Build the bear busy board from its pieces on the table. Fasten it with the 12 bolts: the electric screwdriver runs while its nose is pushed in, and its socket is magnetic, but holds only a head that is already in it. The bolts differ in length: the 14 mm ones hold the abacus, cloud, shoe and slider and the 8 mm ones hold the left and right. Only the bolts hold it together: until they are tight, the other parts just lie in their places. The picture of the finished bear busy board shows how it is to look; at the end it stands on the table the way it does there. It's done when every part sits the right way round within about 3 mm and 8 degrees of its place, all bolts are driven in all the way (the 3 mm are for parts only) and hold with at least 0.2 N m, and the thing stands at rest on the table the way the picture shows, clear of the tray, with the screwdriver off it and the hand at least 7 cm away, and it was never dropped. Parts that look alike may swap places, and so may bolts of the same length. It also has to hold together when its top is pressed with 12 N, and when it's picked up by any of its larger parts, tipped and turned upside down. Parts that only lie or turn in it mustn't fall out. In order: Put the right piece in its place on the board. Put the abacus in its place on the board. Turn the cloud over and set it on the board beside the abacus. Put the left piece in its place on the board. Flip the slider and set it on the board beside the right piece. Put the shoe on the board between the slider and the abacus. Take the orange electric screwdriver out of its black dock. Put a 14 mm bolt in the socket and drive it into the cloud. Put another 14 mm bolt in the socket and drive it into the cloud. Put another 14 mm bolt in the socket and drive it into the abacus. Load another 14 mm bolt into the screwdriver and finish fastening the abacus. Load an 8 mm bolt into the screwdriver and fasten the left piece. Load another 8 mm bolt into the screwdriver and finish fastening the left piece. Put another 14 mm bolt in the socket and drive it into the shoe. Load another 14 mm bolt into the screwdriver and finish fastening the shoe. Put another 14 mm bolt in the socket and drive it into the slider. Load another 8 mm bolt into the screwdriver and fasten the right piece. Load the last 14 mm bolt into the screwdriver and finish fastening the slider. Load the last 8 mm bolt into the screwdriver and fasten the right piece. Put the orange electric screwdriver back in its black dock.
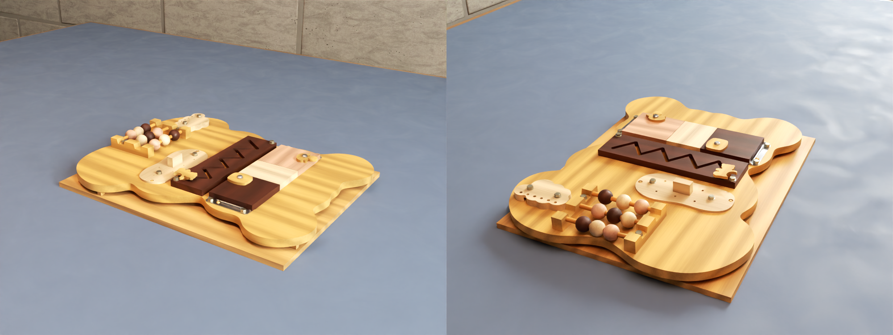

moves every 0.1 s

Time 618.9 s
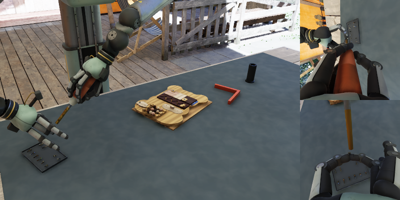C530 R418635441561570537551500414000t500492628i523586641m500505630r477586641e354546477 L440611453442574465563567538027t500516644i523499646m500471647r477498646e524536538

R501498503
hold
L500498502500500499500
hold
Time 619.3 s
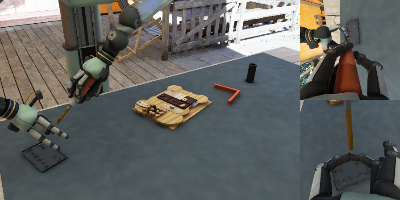C530 R418635441561570537552500414000t500492628i523586641m500505630r477586641e354546477 L440611453443574465564567538027t500516644i523499646m500471647r477498646e524536538

L500498502500500500500
L501498502
hold
hold
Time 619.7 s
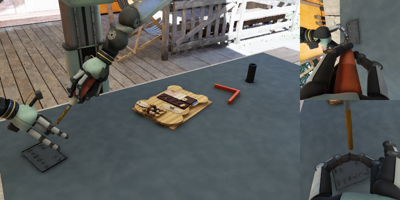C530 R418635441561570537552500414000t500492628i523586641m500505630r477586641e354546477 L440611453443574465564567538027t500516644i523499646m500471647r477498646e524536538

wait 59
L500499502e497497498
L498501504
L497503505
R500498502 L497503504
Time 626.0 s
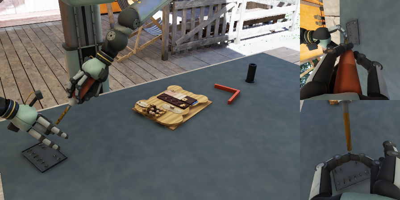C530 R418635441561570537552500414000t500492628i523586641m500505630r477586641e354546477 L439612454443574465564567538027t500516644i523499646m500471647r477498646e524536538

L498501502
L499500501
L499500501
L499500500
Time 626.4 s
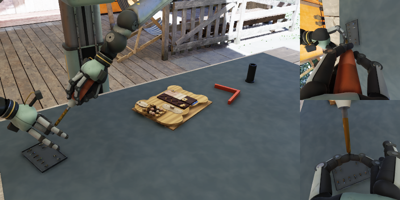C530 R418635441561570537552500414000t500492628i523586641m500505630r477586641e354546477 L438614454443574465564567538027t500516644i523499646m500471647r477498646e523536538

L498500501
L497501501
L497502501
L497502501
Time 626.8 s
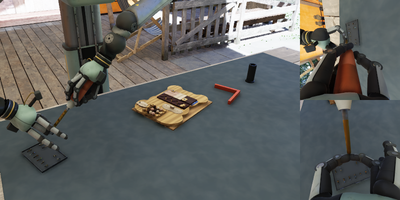C530 R417635441561571537551500414000t500492628i523586641m500506630r477586641e354546477 L437614453443574465564567538027t500516644i523500646m500471647r477498646e522537537

L497502501
L497502501
L497502501
L497502501
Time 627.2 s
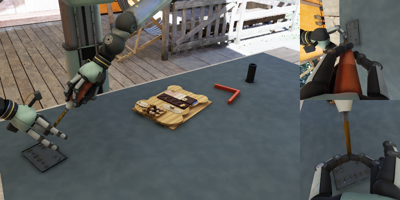C530 R417635441561571537551501414000t500492629i523586641m500506630r477586641e354546477 L437615453443574465563567538027t500516644i523500646m500471647r477498646e521537537

R503497503t500504497
hold
hold
hold
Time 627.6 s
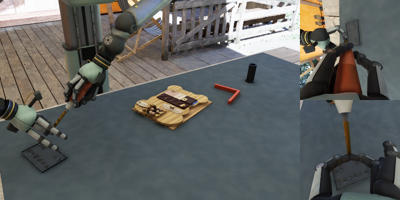C530 R417636441560571537551501414000t500493628i523586641m500506631r477586641e354546477 L437615453443574465563567538027t500516644i523500646m500471647r477498646e521537537

hold
hold
hold
L500499502
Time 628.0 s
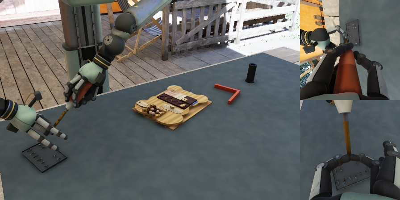C530 R417636441560571537551500414000t500493628i523586641m500505630r477586641e354546477 L437615453443574465563567538027t500516644i523500646m500471647r477498646e521537537

Rm500496499 L501498502
Rt500502499m500495497 L501497502
L501497502
L501498502
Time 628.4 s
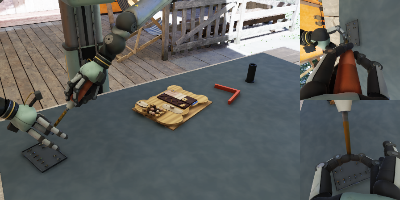C530 R418635441561571537552500414000t500493628i523586641m500505631r477586641e354546477 L437615453443574465564567538027t500516644i523500646m500471647r477498646e522537537

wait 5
Rm500496497
Ri500499501r500499501
hold
R500499502m500497498
R500500502t500501499i500501499r500501499
R498501501i500503498r500503498
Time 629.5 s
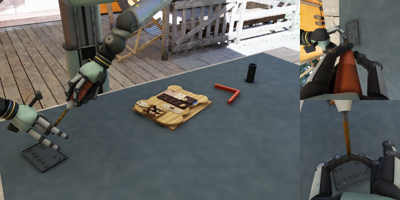C530 R418635441561570537552500414000t500493628i523585642m500505630r477585642e354546477 L437615453443574465564567538027t500516644i523500646m500471647r477498646e522537537

R497502500t500501500i500504498m500498499r500504498
R495504499i500504497r500504498 L501497502
R496504499i500504498r500504498 L501497502
R498502501i500503498r500503498e505498497
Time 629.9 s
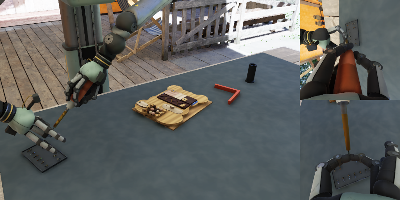C530 R416637440561570537552500414000t500493628i523589639m500505630r477590639e357547476 L437615453443574465564567538027t500516644i523500646m500471647r477498646e522537537

Ri500503498
R500498503r500502499
Rr500501499
hold
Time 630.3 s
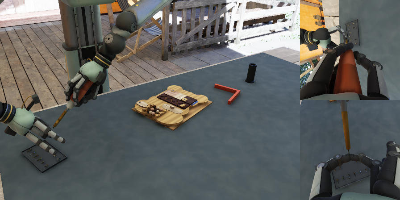C530 R416638440561570537552500414000t500493628i523592637m500505630r477593637e356546476 L437614453443574465564567538027t500516644i523500646m500471647r477498646e522537537

Rr500502498
Rr500501499
R501498502 L500499502
hold
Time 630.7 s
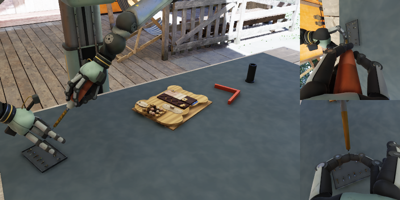C530 R416638440561570537552500414000t500493628i523592637m500505631r477593637e356546476 L437615453443574465564567538027t500516644i523500646m500471647r477498646e522537537

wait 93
Lt500481491
hold
hold
hold
hold
hold
hold
hold
Ri500501500 L502497503
Rt500499500i500503498m500501499r500503498 L508490508
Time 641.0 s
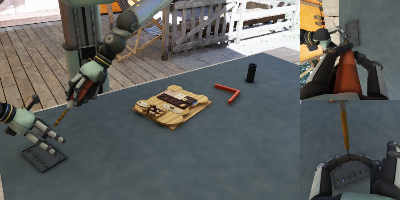C530 R416638440561570537552500414000t500493628i523594637m500505631r477593637e356546476 L438614454443574465564567538027t500516644i523500646m500471647r477498646e522537537

Rt500495501i500507495m500504500r500507495 L517484514501500499500
Rt500493501m500507500r500509493 L528485523502500496500
R500499503498498500500r500507494 L534490530503500494500
R498499504492492498500t500496500i500504496 L537494535504500493500e528484516
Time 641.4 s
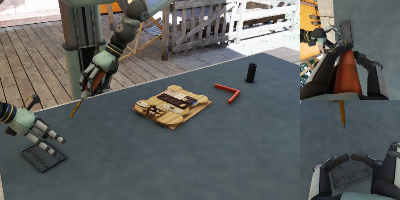C530 R416638440560571537554498416006t500488629i523599632m500511630r477601630e356546476 L450609464448579467568561541027t500516644i523500646m500471647r477498646e533533543

R497500504484484496500i500504496 L538495537505500493500
R495502505478476495500 L537496539505500492500
R495502506474470495500 L535496539505501492500e523484518
R495502505472467495500 L536495539506501493500
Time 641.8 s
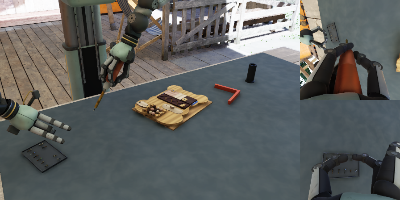C530 R414639441552579533580469449008t500487629i523598633m500512631r477602629e350542477 L467608480457586473574550544027t500516644i523500646m500471647r477498646e546526551

R494503506473465495500 L538495538505500493500
R495503505475464496500 L537496537505500492500e518484519
R496504505476464497500 L536497537505500492500
R495504505477462498500 L536496537505500492500
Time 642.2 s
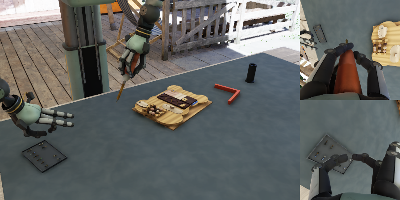C530 R411642443540588526589456512008t500486629i523598633m500512631r477603629e346538477 L483607496468592479579539547027t500516644i523500646m500471647r477498646e555520561

R494504505478461498500 L537495538506500492500
R495502504480460499500 L537496538506500492500e514485522
R496503504481459500500e505493496 L536499537505500493500
R496503504483460501500 L528505529504501494500
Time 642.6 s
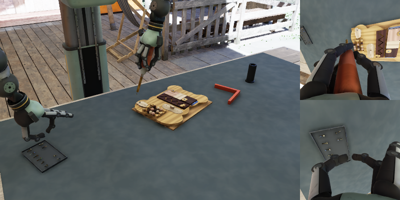C530 R409643444527595519561468572008t500486629i523598633m500512631r477603629e346535476 L499606511478597486583526550027t500516644i523500646m500471647r477498646e562514572

R496503504484459501500 L521512521503501495500
R496505506486459502500 L511522515
R496503505487458503500 L506523508501500499500
R495503505489457504500 L503524504
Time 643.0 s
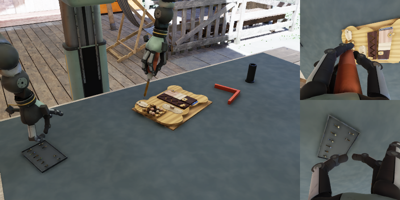C530 R407646445513598512505488599008t500486629i523598633m500512631r477603629e348532475 L504617516481598489584522550027t500516644i523500646m500471647r477498646e564517575

R494504506490457505500e513493493 L501521501
R495504505492458506500 L500511501
R496504505493461506500
R497509504496472504500
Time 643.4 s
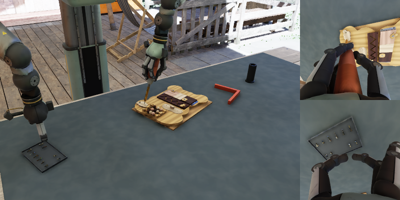C530 R404648447500600504449496586008t500486629i523598633m500512631r477603629e353530472 L504621516481598489584522550027t500516644i523500646m500471647r477498646e563520575

R498515503498483503500 L500498501
R499519502499492502500
R500518501499497500500
R499510501
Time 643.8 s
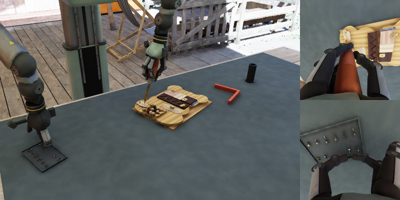C530 R404656447498600503439496579008t500486629i523598633m500512631r477603629e357533471 L504621516481598489584522550027t500516644i523500646m500471647r477498646e563520575

hold
hold
hold
hold
hold
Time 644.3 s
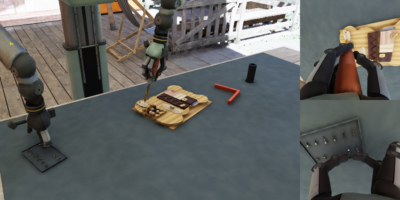C530 R404656447498600503439497579008t500486629i523598633m500512631r477603629e357534472 L504621516481598489584522550027t500516644i523500646m500471647r477498646e563520575

hold
hold
hold
hold
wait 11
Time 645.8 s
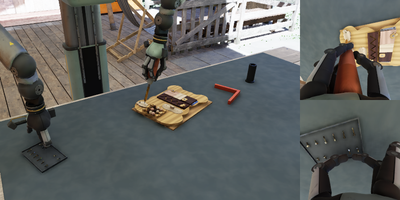C530 R404656447498600503439497579008t500486629i523598633m500512631r477603629e357534472 L504621516481598489584522550027t500516644i523500646m500471647r477498646e563520575

hold
hold
hold
hold
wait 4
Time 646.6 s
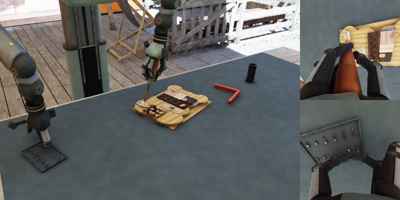C530 R404656447498600503439497579008t500486629i523598633m500512631r477603629e357534472 L504621516481598489584522550027t500516644i523500646m500471647r477498646e563520575

hold
hold
hold
hold
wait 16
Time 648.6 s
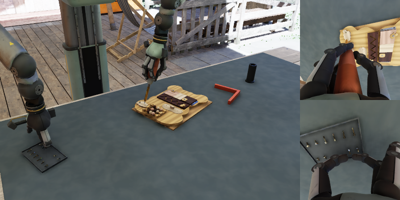C530 R404656447498600503439497579008t500486629i523598633m500512631r477603629e357534472 L504621516481598489584522550027t500516644i523500646m500471647r477498646e563520575

hold
hold
hold
hold
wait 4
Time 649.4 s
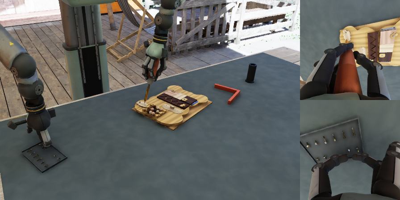C530 R404656447498600503439497579008t500486629i523598633m500512631r477603629e357534472 L504621516481598489584522550027t500516644i523500646m500471647r477498646e563520575

hold
hold
hold
hold
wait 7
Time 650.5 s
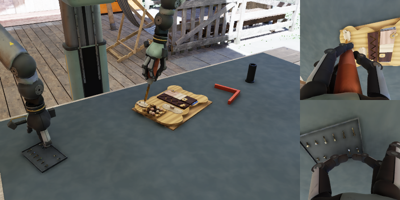C530 R404656447498600503439497579008t500486629i523598633m500512631r477603629e357534472 L504621516481598489584522550027t500516644i523500646m500471647r477498646e563520575

hold
hold
hold
hold
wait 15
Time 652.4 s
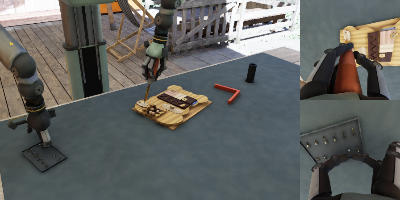C530 R404656447498600503439497579008t500486629i523598633m500512631r477603629e357534472 L504621516481598489584522550027t500516644i523500646m500471647r477498646e563520575

hold
hold
hold
hold
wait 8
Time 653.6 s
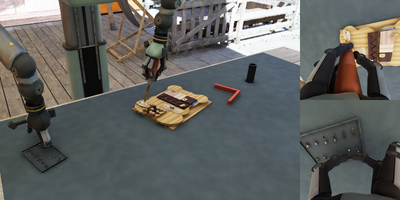C530 R404656447498600503439497579008t500486629i523598633m500512631r477603629e357534472 L504621516481598489584522550027t500516644i523500646m500471647r477498646e563520575

hold
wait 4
L501500501499500499500
L501502502
L500502502
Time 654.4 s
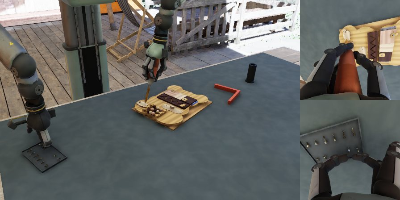C530 R404656447498600503439497579008t500486629i523598633m500512631r477603629e357534472 L504622516482598488584521550027t500516644i523500646m500471647r477498646e563521575

L499501502
L499500501501499499500
L498499500502499497500
L496497498502500496500
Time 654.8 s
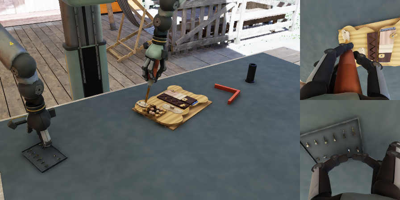C530 R404656447498600503439497579008t500486629i523598633m500512631r477603629e357534472 L504623516484598489584519551027t500515644i523500646m500471647r477498646e562521573

L494496497503500494500
L492496496504500493500
R500499501 L490497495505500492500
L490498495505500492500
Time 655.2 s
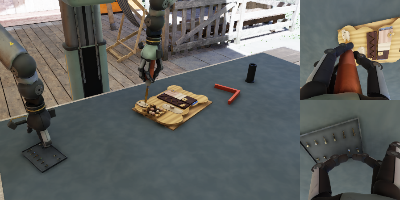C530 R404656447498600503439497579008t500486629i523598633m500512631r477603629e357534472 L501622514494600495585508551027t500515644i523500646m500471647r477498646e556520562

L490498495505500492500
L491498496505500492500e475493470
L493498497504500493500
L497498499
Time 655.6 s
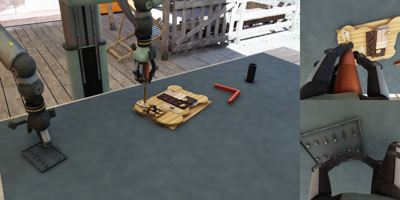C530 R404656447498600503439497579008t500486629i523598633m500512631r477603629e357533472 L497622512505600502586494551027t500515644i523500646m500471647r477498646e545517550

hold
L501498502
hold
hold
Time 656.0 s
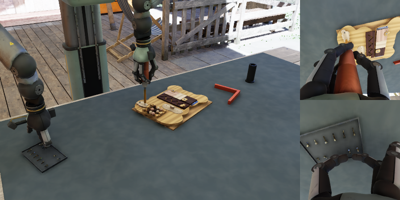C530 R404656447498600503439497579008t500486629i523598633m500512631r477603629e357534472 L497622512506600503585494552027t500515644i523500646m500471647r477498646e545518549

hold
hold
hold
hold
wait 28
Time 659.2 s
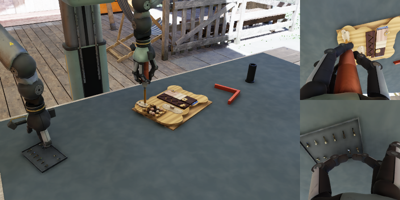C530 R404656447498600503439497579008t500486629i523598633m500512631r477603629e357534472 L497622512506600503585494552027t500515644i523500646m500471647r477498646e545518549

hold
hold
hold
hold
hold
hold
hold
hold
hold
hold
hold
hold
hold
hold
hold
hold
hold
hold
hold
hold
hold
hold
hold
hold
hold
hold
hold
hold
hold
hold
hold
hold
hold
hold
hold
hold
hold
hold
hold
hold
hold
hold
hold
hold
hold
hold
hold
hold
hold
Lt500482491
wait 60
L500499501
L500501502
